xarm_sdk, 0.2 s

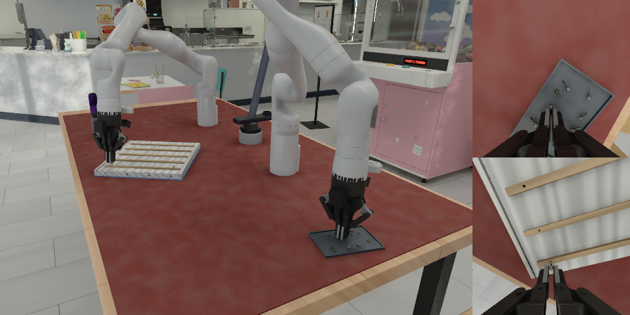R 587 77 64, 12 12 -99, -65 76 1, 6. L 171 733 28, 0 1 -100, -32 95 1, 2. Camera 730 1251 489, -44 -82 -36, -88 47 0
right.set_servo_cartesian([586.7, 77.3, 64.2, 179.4, 9.7, -139.8])
right.set_gripper_position(60)
left.set_servo_cartesian([171.1, 732.9, 28.0, 179.6, 0.3, -161.1])
left.set_gripper_position(19)

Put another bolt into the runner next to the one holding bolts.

right.set_servo_cartesian([587.4, 77.1, 61.4, 179.4, 9.7, -139.8])
right.set_gripper_position(2)
left.set_servo_cartesian([170.8, 733.1, 27.2, 179.5, 0.4, -161.1])
left.set_gripper_position(0)
